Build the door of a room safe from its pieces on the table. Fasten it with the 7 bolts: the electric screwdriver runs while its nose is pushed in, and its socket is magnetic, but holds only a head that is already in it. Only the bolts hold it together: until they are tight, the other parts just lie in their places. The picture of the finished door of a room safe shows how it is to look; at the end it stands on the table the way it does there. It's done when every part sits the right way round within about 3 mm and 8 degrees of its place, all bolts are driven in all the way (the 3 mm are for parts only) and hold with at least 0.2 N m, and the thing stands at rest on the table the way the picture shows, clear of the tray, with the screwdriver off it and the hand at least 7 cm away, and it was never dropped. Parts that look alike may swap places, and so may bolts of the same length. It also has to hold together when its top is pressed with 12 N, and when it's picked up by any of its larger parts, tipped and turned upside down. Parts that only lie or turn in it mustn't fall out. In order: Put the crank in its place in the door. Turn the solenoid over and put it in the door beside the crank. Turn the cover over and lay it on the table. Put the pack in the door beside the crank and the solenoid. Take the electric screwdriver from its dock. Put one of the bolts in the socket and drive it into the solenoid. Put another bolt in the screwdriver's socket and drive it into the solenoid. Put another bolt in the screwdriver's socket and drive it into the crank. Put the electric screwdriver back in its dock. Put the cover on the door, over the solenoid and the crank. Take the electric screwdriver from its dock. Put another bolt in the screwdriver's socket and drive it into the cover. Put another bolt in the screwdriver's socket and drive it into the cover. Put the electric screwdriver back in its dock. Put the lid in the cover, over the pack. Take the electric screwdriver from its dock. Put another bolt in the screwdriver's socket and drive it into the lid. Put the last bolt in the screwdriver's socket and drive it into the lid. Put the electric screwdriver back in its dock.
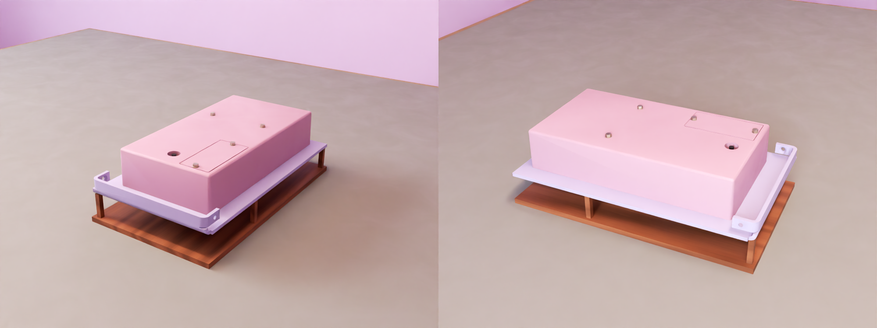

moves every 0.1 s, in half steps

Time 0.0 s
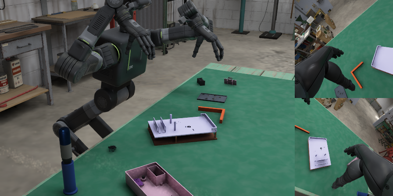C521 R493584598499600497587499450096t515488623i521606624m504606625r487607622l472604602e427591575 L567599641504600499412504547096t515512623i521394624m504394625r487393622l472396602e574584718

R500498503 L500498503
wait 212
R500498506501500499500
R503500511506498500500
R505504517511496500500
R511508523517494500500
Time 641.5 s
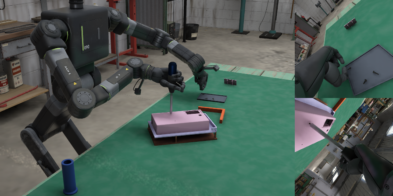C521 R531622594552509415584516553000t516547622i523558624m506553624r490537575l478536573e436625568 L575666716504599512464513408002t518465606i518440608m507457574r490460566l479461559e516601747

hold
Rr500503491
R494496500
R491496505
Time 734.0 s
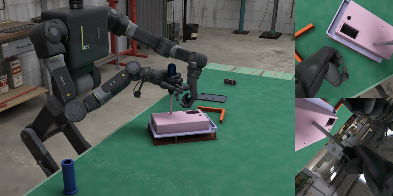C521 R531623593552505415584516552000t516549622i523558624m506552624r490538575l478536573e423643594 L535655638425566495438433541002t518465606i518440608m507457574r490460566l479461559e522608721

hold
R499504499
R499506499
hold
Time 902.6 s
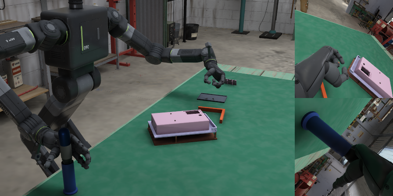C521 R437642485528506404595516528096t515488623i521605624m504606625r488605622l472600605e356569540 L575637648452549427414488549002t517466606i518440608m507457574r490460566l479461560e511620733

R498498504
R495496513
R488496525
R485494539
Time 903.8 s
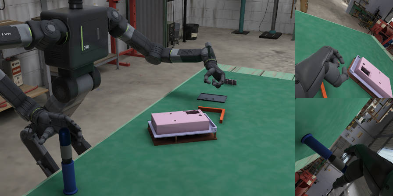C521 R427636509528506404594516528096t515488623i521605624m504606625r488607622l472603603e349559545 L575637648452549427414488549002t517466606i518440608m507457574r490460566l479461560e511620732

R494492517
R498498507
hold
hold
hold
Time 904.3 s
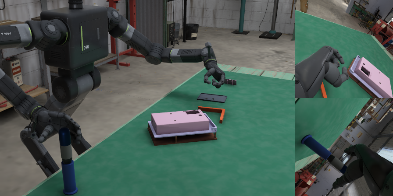C521 R427635512528506404595516528096t515488623i521605624m504606625r488607622l472603603e348558546 L575637648452549427414488549002t517466606i518440608m507457574r490460566l479461560e511620732

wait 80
Rm500499500
Ri498501500m500488501r500494501l500501500
Ri496501500m501457488r500466498l502483506
Ri495500500m502442464r501438473l505452500
Rm502455454r502444452l507437474
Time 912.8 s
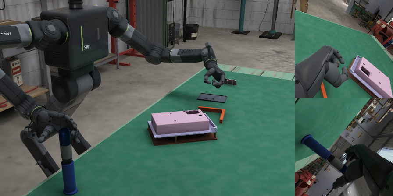C521 R427635512528506404595516528082t515488623i517606624m504564613r489571618l474584609e348558546 L575637648452549427414488549002t517466606i518440608m507457574r490460566l479461560e511620732

Rm502479465r501469449l505455453
Rr500493471l502483458
Rm500498493r501499492l501499481
Rm500500495r501500498l500501495
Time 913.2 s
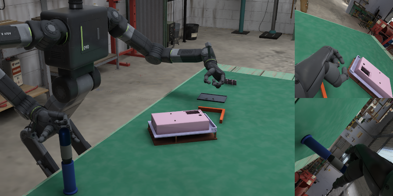C521 R426635512528506404595516528071t515488623i516604624m506544578r489540569l479539562e348558546 L575637648452549427414488549002t517466606i518440608m507457574r490460566l479461560e511620732

Rm500500496r501500498l501500498
Rr500501497
Rr500500498l500500498
hold
Rr500500499
hold
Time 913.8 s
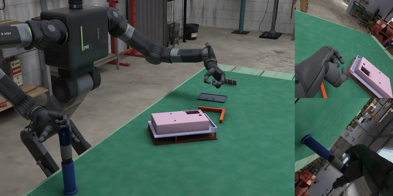C521 R427635512528506404595516528071t515488623i516604624m506544574r490540566l478539559e348558546 L575637648452549427414488549002t517466606i518440608m507457574r490460566l479461560e511620732

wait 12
B501505500
B501512500
B502522500
B504530500
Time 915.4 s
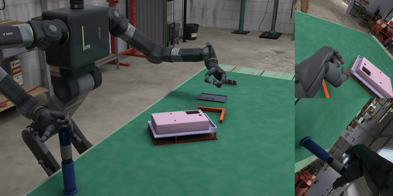C521 R429636514528506404594516529071t515488623i516604624m506544574r490540566l478539559e351558549 L577637651452549427414488549002t517466606i518440608m507457574r490460566l479461560e513620736

B505539499
B506546499
B506553499
B507558500
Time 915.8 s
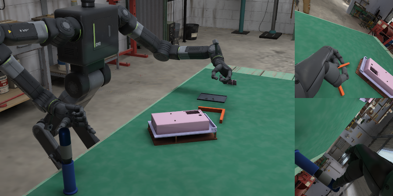C521 R440635530528506404595516528071t515488623i516604624m506544574r490540566l478539559e361558564 L588637666452549427414488549002t517466606i518440608m507457574r490460566l479461560e524620750

B507563500
B508568500
B508570499
B509572499
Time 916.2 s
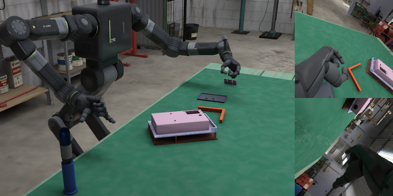C521 R456635552528506404595516528071t515488623i516604624m506544574r490540566l478539559e377558586 L604637688452549427414488549002t517466606i518440608m507457574r490460566l479461560e540620772

R500498500 B509573499
B509574499
B508572499
B508569500
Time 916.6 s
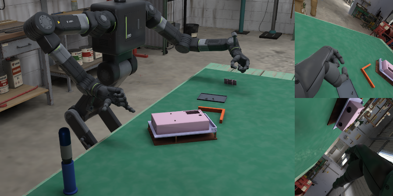C521 R473635576527506404595516528071t515488623i516604624m506544574r490540566l478539559e395558610 L622637711451549427414488550002t517466606i518440608m507457574r490460566l479461560e558620796

B508565500
B508562500
B507556499
B506550499
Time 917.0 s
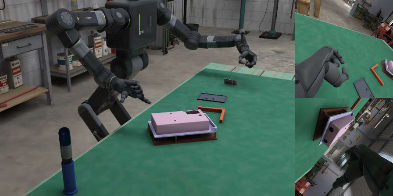C521 R487635594527506404595516528071t515488623i516604624m506544574r490540566l478539559e410558631 L636637730451549427414488550002t517466606i518440608m507457574r490460566l479461560e574620817

B505542499
B504534500
B503526500
B502518500
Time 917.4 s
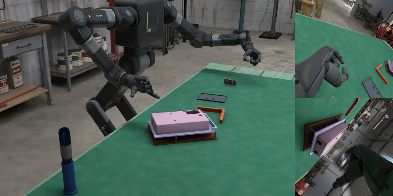C521 R497635608527506404595516528071t515488623i516604624m506544574r490540566l478539559e419558643 L646638743451548427414488550002t517466606i518440608m507457574r490460566l479461560e583620828

B501509500
hold
hold
hold
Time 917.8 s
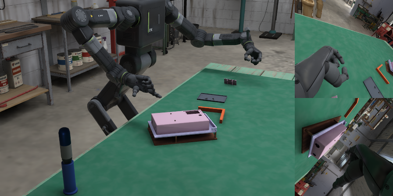C521 R499635610527506404595516528071t515488623i516604624m506544574r490540566l478539559e420558645 L648637746451549427414488550002t517466606i518440608m507457574r490460566l479461560e584620830

hold
hold
hold
hold
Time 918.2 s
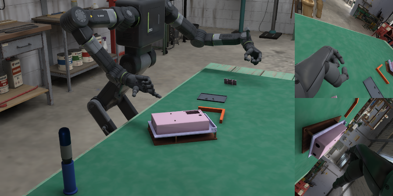C521 R498635610527506404595516528071t515488623i516604624m506544574r490540566l478539559e420558645 L648637745451549427414488550002t517466606i518440608m507457574r490460566l479461560e584620830

hold
hold
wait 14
Rt500501500i499498500
R510494504501500499500t500507501i499493501
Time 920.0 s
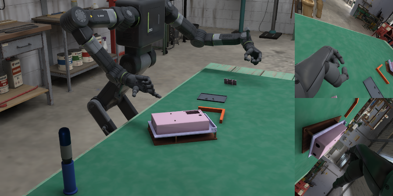C521 R498635610527506404595516528068t515489623i515601625m506544574r490540566l478539559e420558645 L648637745451549427414488550002t517466606i518440608m507457574r490460566l479461560e584620830

R521490508506500497500t500512501i499488500
R545484518513502493500t500515501
R567482527521502491500t500513500
R591484535529504486500t500513500i500494499
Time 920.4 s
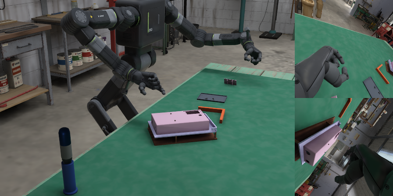C521 R508633614526515405596509528047t515505624i515590625m506544574r490540566l478539559e421560644 L648637745451549427414488550002t517466606i518440608m507457574r490460566l479461560e584620830

R602490538534504484500t500512500i500489500
R605500541540504481500i501490501r500500499
R604506542541506480500t501523497i502476498m500500497r500500497l500501498
R602512549541506483500t503538489i504462489l501500497
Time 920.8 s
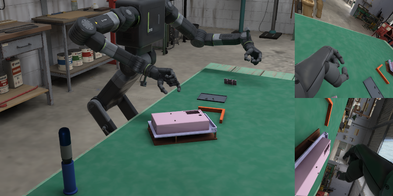C521 R529634622526536410597490523018t515524623i516570625m506544573r490540564l478539558e429569639 L648637745451549428414488550002t517466606i518440608m507457574r490460566l479461560e584620830

R602520555541506483500t500498500i500501500m500500501r500500501l501500501
R598524559541506483500m500500502l500500502
R596526560543506484500i498523505l500500502
R596526563543506484500m500500501e589558484
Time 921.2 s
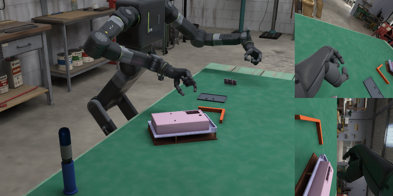C521 R546638633527555421596475516026t515519624i515576625m506544574r490540566l479539559e445583633 L648637745451549428414488550002t517466606i518440608m507457574r490460566l479461560e584620830

R593526563541506485500
R589526567541506485500
R582524571541506488500
R578526572543506490500
